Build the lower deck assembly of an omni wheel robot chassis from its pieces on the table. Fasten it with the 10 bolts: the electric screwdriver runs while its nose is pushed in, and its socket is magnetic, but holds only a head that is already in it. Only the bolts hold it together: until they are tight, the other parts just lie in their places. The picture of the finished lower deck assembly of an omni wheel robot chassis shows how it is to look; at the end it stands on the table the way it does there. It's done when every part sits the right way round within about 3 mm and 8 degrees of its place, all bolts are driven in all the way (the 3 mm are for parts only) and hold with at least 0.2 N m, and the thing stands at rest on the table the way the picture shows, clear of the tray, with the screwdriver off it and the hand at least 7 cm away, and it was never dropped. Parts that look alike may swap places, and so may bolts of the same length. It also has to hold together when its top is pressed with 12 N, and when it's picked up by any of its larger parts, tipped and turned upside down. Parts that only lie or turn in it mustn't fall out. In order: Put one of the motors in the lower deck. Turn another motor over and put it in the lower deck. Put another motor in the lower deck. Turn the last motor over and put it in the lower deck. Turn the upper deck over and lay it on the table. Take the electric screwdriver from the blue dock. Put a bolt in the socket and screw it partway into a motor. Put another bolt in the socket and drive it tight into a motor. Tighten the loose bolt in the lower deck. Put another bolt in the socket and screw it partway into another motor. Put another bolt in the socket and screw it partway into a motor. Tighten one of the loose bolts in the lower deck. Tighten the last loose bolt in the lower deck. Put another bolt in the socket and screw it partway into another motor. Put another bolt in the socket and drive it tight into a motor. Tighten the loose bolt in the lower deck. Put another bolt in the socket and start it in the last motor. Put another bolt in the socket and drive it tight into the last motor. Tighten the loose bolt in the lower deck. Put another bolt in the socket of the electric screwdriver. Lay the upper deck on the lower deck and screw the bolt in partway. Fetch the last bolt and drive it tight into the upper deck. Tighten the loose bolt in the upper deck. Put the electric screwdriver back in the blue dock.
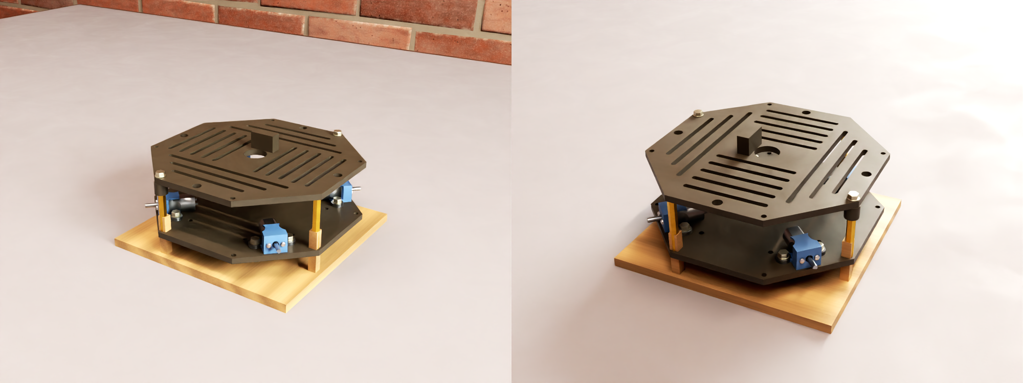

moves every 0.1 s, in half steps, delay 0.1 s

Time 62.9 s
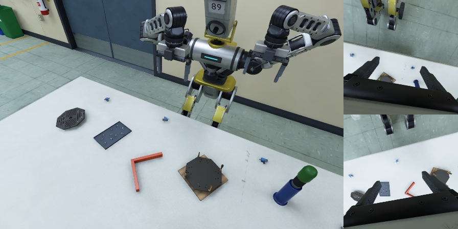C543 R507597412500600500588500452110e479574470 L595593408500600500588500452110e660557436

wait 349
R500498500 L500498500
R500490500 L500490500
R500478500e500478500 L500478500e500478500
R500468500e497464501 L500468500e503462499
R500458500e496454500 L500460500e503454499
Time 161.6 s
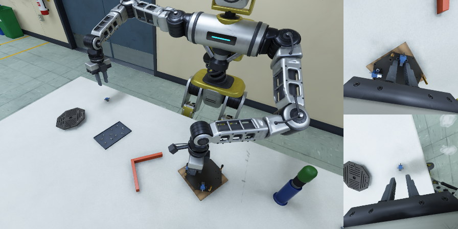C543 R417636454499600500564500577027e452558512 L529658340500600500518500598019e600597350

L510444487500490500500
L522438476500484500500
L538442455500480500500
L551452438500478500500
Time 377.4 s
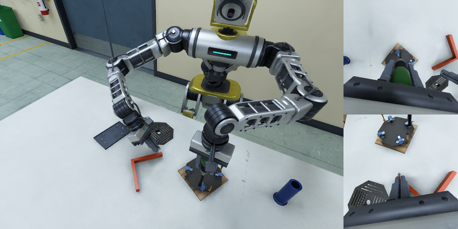C543 R496651358557578476464498407002e445606440 L534628324499600499413500549036e602578350

R596488460487502464500
R596490460488502469500
R594496461489502472500
R590506463490500473500
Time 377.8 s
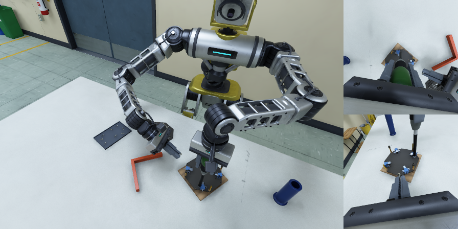C543 R518648349576557469462499407002e452615434 L534628324499600499413500549036e602578350

R581518467493500477500
R572526469492502481500
R555526479496502488500
R527520490499500495500
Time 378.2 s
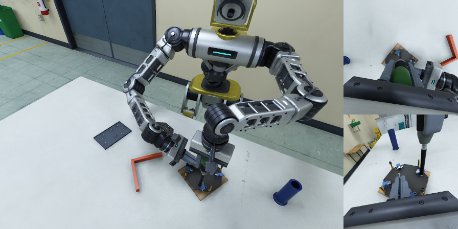C543 R537651341584541465462500407002e464625427 L534628324499600499413500549036e602578350

R508514495
R505512499
R505514499
R505514499
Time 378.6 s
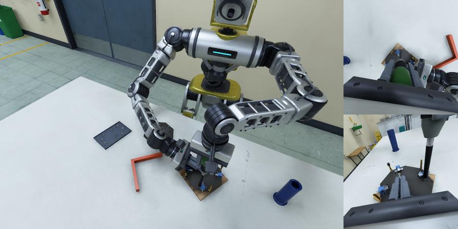C543 R541655340585538465462500407002e468628426 L534628324499600499413500549036e601578350

R504510498
hold
hold
hold
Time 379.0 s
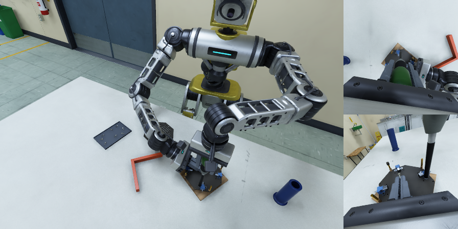C543 R541656339586538465462500407002e469629426 L534628325499600499413500549036e601578350

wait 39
R500512500
R499516502 L500498500
L498494499
L498488499
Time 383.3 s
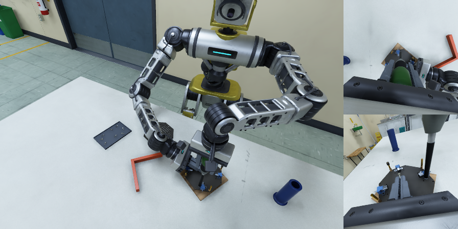C543 R541656339586537465462500407002e469629426 L534628325500600499413500549036e601578350

L500476500
L503466499501500503500
L512462500504498509500
R499514502 L523462504506500513500
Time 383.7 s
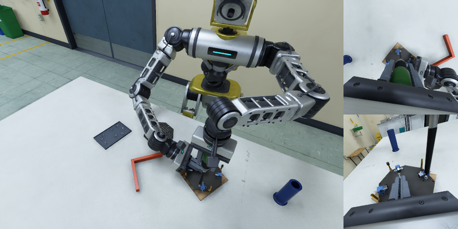C543 R541656339586537465462500407002e469629426 L534622325497600499413498549036e602576350

R500512500 L536472514509500517500
R502510501 L544484524508500519500
R502508501 L549494532508500519500
L551500535508500519500
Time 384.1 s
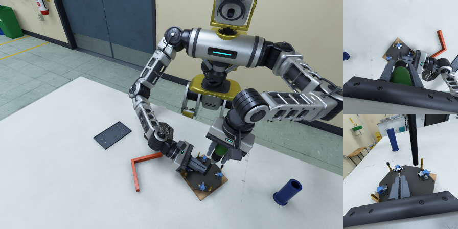C543 R541656339586537465462500408002e469629426 L542617329484599504414484548036e616577349

L541504532508500514500
L527506521505500510500
L512506512504500505500
L505502503
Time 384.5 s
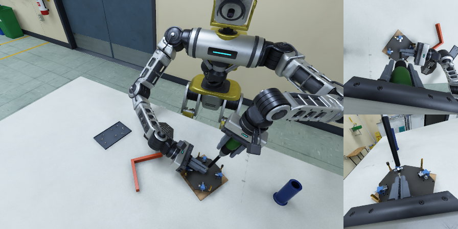C543 R541656339586538465462500408002e469629426 L550618335474596508416473547036e631581351

hold
hold
L500500500
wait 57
L500502500
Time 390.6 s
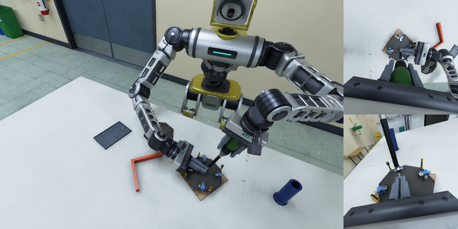C543 R541656339586538465462500408002e469629426 L550618335474596509416473547036e632582351

L497510501
L495518501
L495518501
L497512501
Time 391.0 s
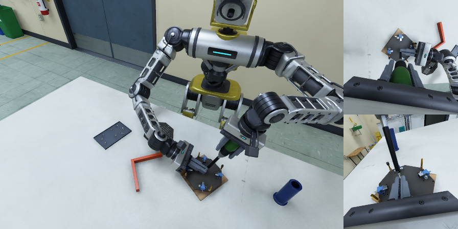C543 R541656339586538465462500408002e469629426 L549622336475596509416473547036e631583351

L497508501
L498508499
L498506499
L499506502
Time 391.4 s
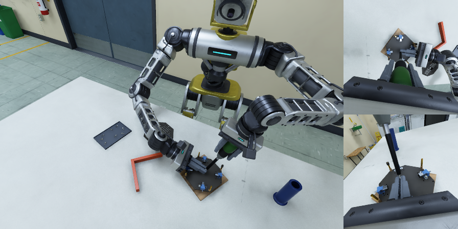C543 R541656339586538465462500408002e469629426 L549623336474596509416473547036e631584351

L499508502
L497510501500500500500
L497510501
L497512501
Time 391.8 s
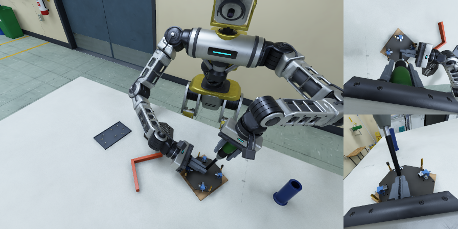C543 R541656339586538465462500408002e469629426 L549624336474596509416473547036e631584351

L497514501
L497514501
L497512501
hold
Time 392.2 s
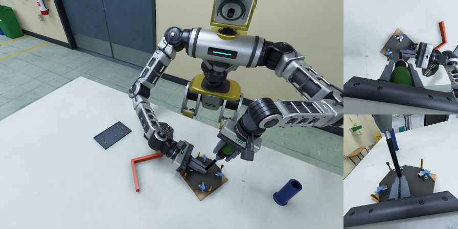C543 R541656339586538464462500408003e469629426 L549625336474596509416473547036e631585351

L500502500
L500496500
hold
L498500499
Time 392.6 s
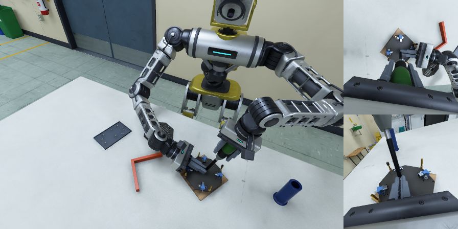C543 R541656339586537464462500408003e469629426 L549625336474596509416473547036e631585351

hold
hold
Le496520502
hold
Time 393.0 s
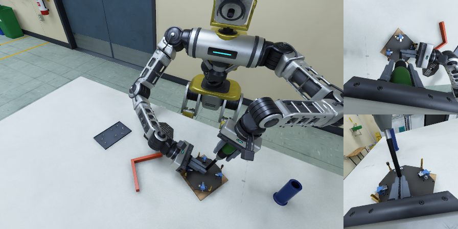C543 R541656339586538465462500408002e469629426 L549625336475596509416473547036e631585351

hold
hold
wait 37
R502508501501500503514
R502508501501500503511
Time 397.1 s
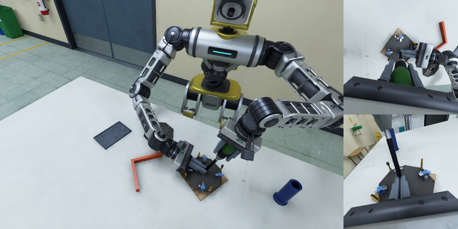C543 R541656339586538465462500408002e469628426 L549625336475596509416473547036e630587351

hold
hold
L500496500
L503492499
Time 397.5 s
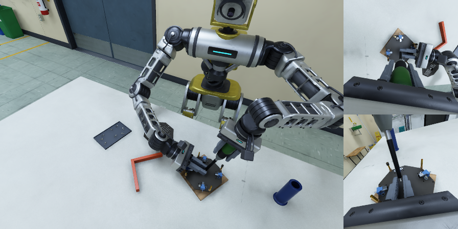C543 R542656339585538464462499408013e469628426 L549625336474596509416473547036e630587351

L502482497499500497500
L500468493497500493500
L489468479494500487500
L471482459491500480500
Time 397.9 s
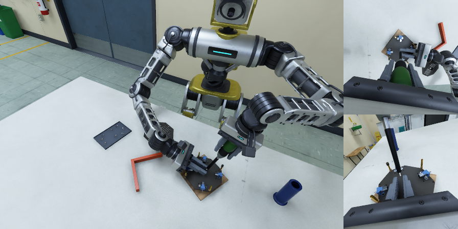C543 R542656339585538464462499408013e469628426 L548620335478597507415477547036e629585351

R497504501 L460498450491500476500
R497498501 L461506453489500475500
R499494502 L469516465491502480500
L484526484493500489500
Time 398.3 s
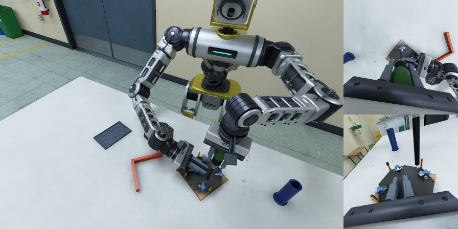C543 R541656339585538465462500408013e469628426 L540621324497600501413497549036e608578349

L496524495496500495500
L498512499
hold
hold
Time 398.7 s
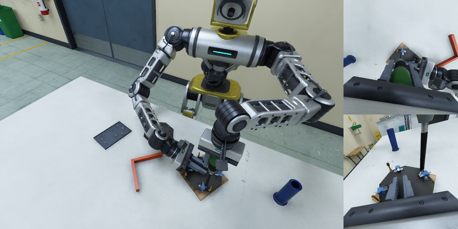C543 R542655339585539465462500408013e469628426 L539624323499600499413500549036e607579349

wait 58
L502500501
L502502501
L502504501
L502506501
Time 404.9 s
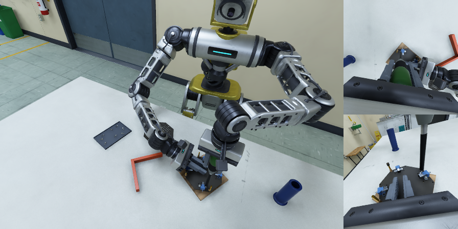C543 R542655339585539465462500408013e469628426 L539625324499600499413500549036e607580349

L502504501
L500504500
hold
L500502500
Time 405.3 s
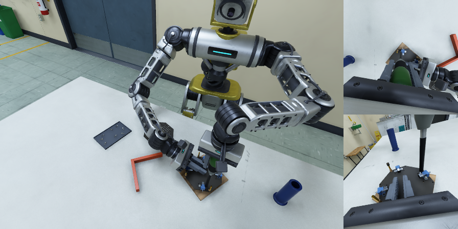C543 R542655339585539465462500408013e469628426 L540626324499600499413500549036e607580349

hold
L500500500
L499500502
L499502502
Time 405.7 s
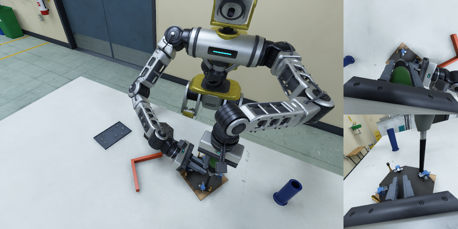C543 R541655339585539465462500408013e469628426 L539627324499600499413500549036e607581349

L500502500
hold
L500500500
hold
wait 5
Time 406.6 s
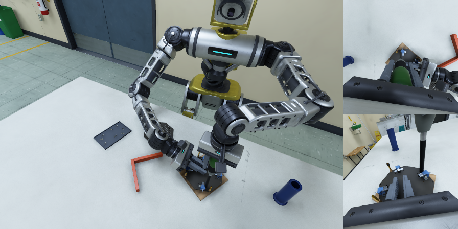C543 R542655339585539465462500408013e469628426 L539627324499600499413500549036e607581349

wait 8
R496494502
R491482504 L500502500
R481470508497498505500 L500504500
R470462510493496515500 L502506501
R460466516491492523497 L502510501
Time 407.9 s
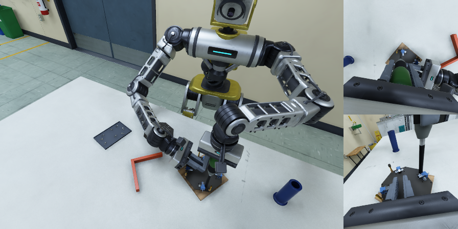C543 R539652340585540465462498407013e466626426 L539627324499600499413500549036e607581349

R450480521489490526508
R442492526488488528500 L501508498
R437500527488486528500
R436506529490486529500 L500508500
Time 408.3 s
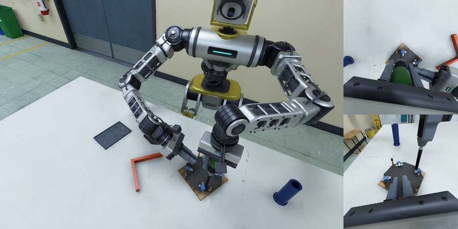C543 R529647345578553466471484406011e457618429 L539628324499600499413499549036e607581349

R433506530490486529500
R433506530490484529503
R433506530490482529500
R433506530492482528497
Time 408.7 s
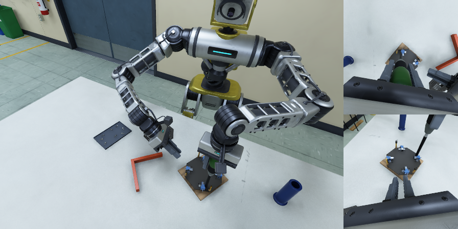C543 R514648352568566469486471405014e450612435 L539628324499600499413500549036e607581349

R433506530494482529500 L502508501
R433506530494480529500
R433504530494478529500
R433506530495478527500 L501508498
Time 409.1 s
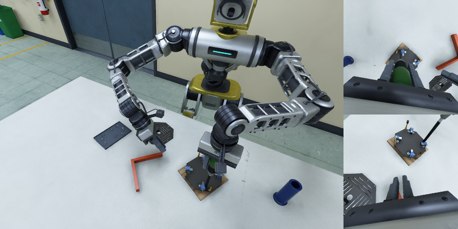C543 R499649358556579474507464407011e445606441 L539628324499600498413500549036e608581349

R433504530495478527500
R432504532497478528503
R432504532498476527500
R433504530499476525497
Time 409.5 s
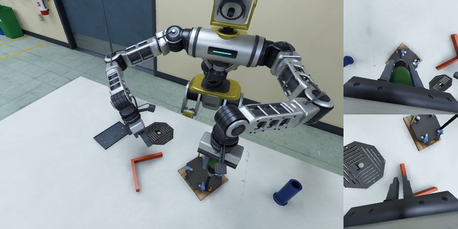C543 R484650365542589479531465412014e441600446 L539628324499600499413499549036e607581349

R431504529501478526500
R430504531501476526497
R432504532501476526500
R433502530503476525500
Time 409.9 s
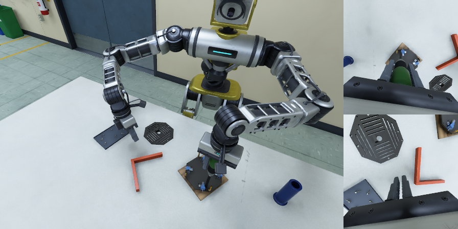C543 R466651373525596486556474421008e439595452 L539628324499600499413499549036e607581349

R431502529504476524500
R430502531505476522500 L500504500
R432502532505476522500 L500500500
R440506527507478520500 L500498500
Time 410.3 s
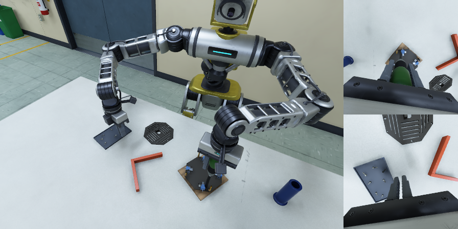C543 R453651379511599492571486431008e438593455 L539628324499600499413499549036e607581349

R452514522508480519500
R468520514505486515500
R487524506
R499520502
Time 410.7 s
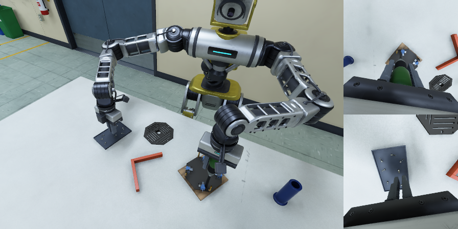C543 R442653384498600497581499442008e437592457 L539628324499600499413500549036e607581349

hold
hold
hold
hold
Re503516502
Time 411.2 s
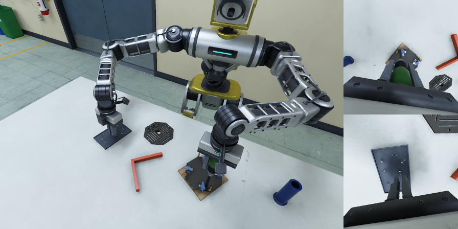C543 R442656384498600497582500442008e438592457 L539628324499600499413500549036e607581349

hold
L500504500
L500510500
L503512499501500503500
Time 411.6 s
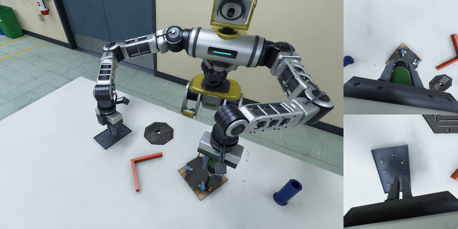C543 R442656384498600497581500442008e438594458 L539628324499600499413500549036e607581349

L505510499
L505508499501500505500
L507508500501500505500
L507508500501500505500
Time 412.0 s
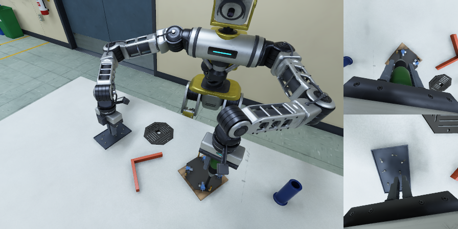C543 R442656384498600497581500442008e438594458 L540628323496600499413497549036e609582349

L505508499501500505500
L505510499
hold
hold
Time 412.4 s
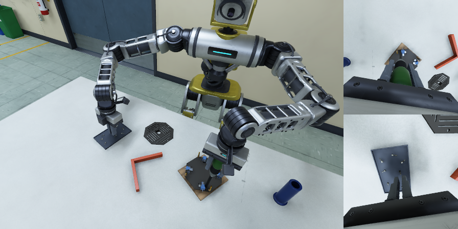C543 R442656384498600497581500442008e438594458 L541629323492600500413493549036e612583349

hold
hold
hold
hold
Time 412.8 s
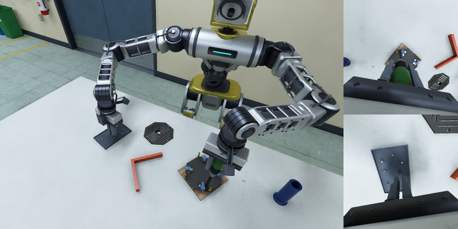C543 R442656384498600497581500442008e438594458 L541629323492600500413493549036e613583349

L500510500
hold
hold
hold
